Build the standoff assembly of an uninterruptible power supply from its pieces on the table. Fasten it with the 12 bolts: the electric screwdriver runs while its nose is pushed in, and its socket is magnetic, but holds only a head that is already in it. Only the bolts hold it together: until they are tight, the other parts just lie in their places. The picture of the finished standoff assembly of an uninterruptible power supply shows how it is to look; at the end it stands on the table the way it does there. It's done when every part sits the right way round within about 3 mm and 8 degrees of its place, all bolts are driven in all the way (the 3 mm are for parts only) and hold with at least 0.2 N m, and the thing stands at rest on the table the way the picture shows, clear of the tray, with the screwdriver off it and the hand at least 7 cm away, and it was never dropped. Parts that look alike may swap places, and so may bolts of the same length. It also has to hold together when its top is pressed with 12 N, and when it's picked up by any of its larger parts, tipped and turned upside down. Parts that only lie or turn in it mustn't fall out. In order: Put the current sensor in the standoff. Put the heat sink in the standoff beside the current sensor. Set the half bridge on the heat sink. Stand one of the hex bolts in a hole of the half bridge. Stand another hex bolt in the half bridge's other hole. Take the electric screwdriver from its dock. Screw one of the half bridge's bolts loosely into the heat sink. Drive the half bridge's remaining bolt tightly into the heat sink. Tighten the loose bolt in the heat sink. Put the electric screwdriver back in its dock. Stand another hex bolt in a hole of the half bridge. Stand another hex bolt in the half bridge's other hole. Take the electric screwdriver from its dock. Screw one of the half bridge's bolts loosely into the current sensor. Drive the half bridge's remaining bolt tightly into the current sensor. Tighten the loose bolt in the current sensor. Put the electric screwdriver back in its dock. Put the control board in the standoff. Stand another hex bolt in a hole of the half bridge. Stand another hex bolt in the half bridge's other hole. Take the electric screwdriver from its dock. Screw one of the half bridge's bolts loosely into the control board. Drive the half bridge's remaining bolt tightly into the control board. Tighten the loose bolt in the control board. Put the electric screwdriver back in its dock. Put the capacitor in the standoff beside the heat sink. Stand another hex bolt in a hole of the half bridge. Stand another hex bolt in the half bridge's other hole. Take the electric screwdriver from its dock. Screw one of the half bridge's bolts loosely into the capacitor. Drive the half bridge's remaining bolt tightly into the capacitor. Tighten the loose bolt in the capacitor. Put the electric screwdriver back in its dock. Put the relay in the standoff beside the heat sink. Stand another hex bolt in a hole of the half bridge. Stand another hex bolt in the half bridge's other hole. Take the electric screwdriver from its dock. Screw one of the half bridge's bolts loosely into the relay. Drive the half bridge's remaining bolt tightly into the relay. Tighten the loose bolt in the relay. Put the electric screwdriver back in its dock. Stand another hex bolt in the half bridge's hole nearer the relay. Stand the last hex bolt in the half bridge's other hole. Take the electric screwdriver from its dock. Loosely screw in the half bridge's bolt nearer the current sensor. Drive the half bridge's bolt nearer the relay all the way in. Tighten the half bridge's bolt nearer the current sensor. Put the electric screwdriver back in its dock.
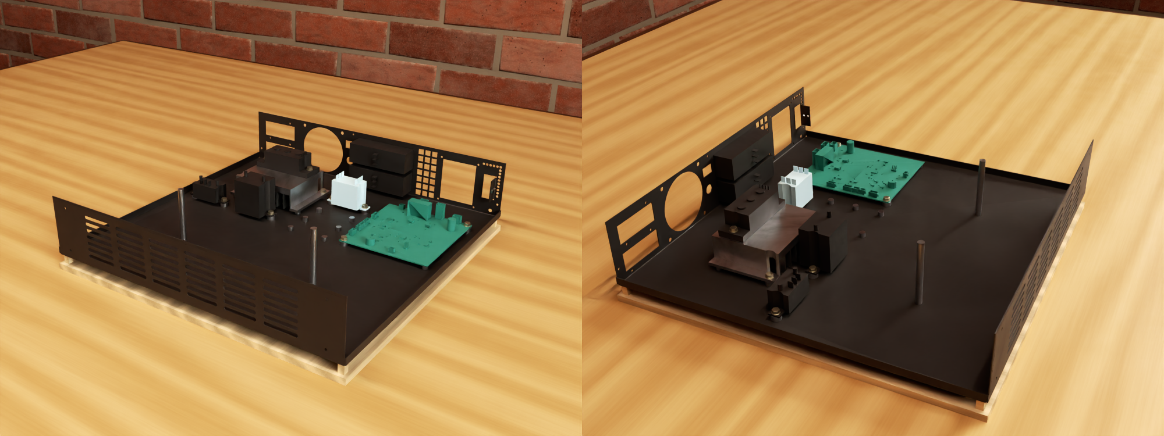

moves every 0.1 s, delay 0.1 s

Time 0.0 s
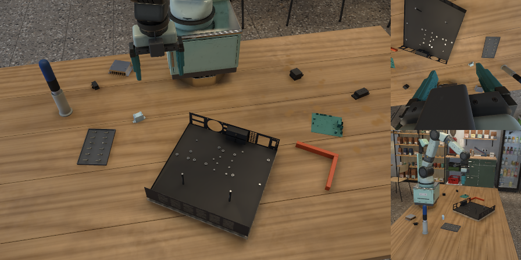C550 R476638417500600501401500484094e489540487

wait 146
R500500500500500500460
R497503503500502500460
R492507509500504500460
R484513516500507500469
R477519523500510500500
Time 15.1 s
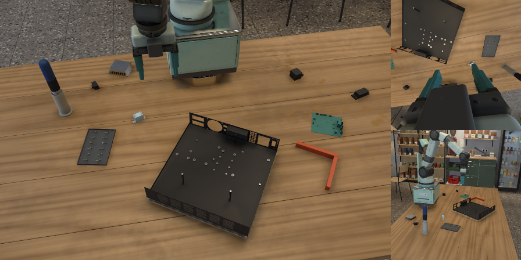C550 R475640419500600501401500487067e488540487

R472523528500512500500
R470525531500513500500
R470525531500513500500
R470525531500514500500
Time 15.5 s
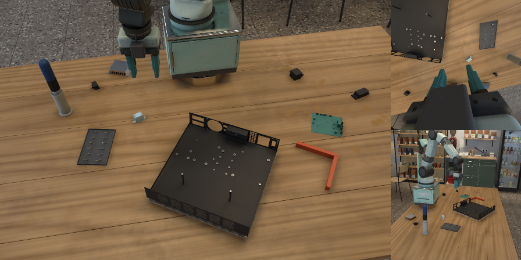C550 R463650430500600500400500504050e486539489

R470525530500514500500
R470525530500513501500
R470525531500513501500
R470525531500513500500
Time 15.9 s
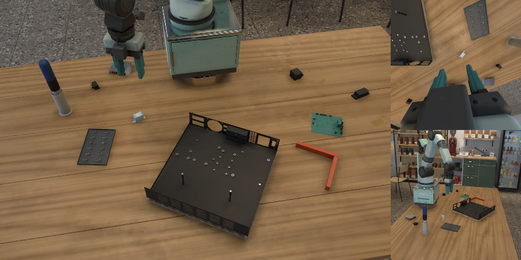C550 R450661444500600500403500525050e480540488

R470525530500514500500
R470526529501514500500
R470526530501513500500
R469526530500513500500
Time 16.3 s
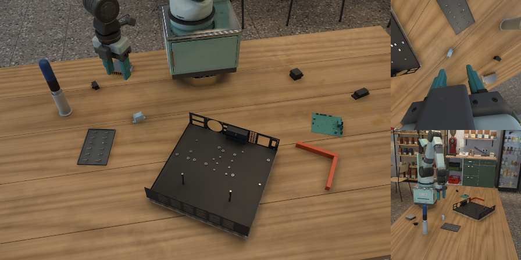C550 R437672457501600500411501545050e470544484

R470525530500513501500
R470525531500513501500
R471524530500513500500
R470525530500514500500
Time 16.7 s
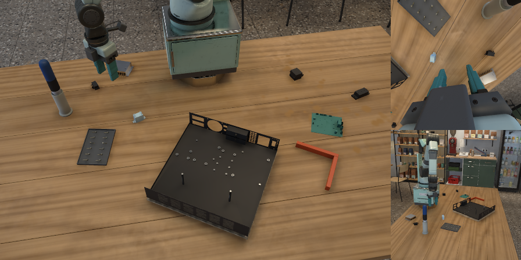C550 R424683470501600500421500562050e455551484

R470525529500513501500
R470525529500513501500
R470525529500513500500
R470526531500514500500
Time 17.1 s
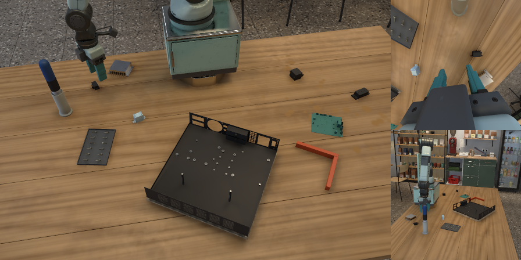C550 R410695483501600500435500576050e439559488

R476527525500511500500
R483530518500508500500
R490527510500504501500
R496522504
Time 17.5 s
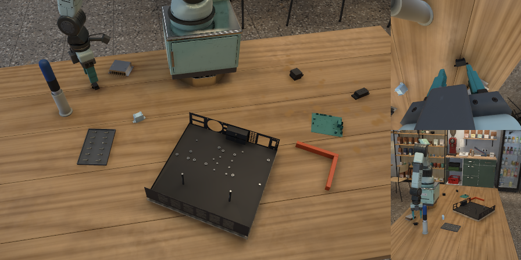C550 R400707494501600500449501586050e425571495

R499513500
hold
R500500500500501500500
hold
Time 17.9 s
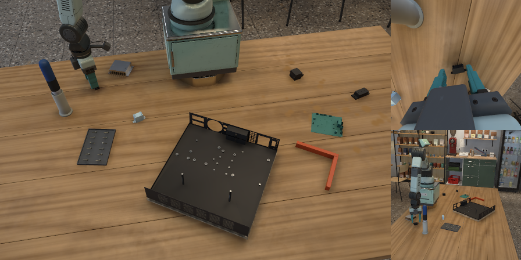C550 R399713495501600500450501587050e421576496

R500500500
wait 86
R500501500500499500494
R499506501500498500500
R498511502500497500500
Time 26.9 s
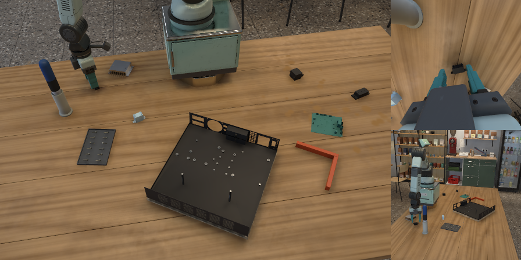C550 R399713495501600500450501587050e421576496

R498513503500496500500
R499513502
R500511500500499500500
R500507500500500500493
